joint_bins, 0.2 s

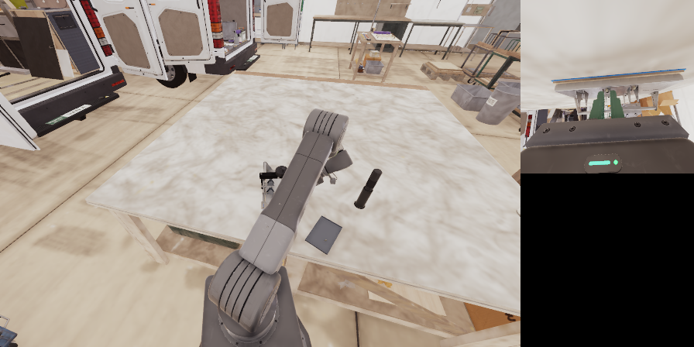R joints 40 71 50 44 91 -132, 562 -280 48, 14 78 -61, -98 18 0, 10. Torso joints 449. Base. Camera -86 -13 736, 73 -10 -68, -13 -99 0

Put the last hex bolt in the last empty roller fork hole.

129 123 135 128 121 130 24 128 128 128 128
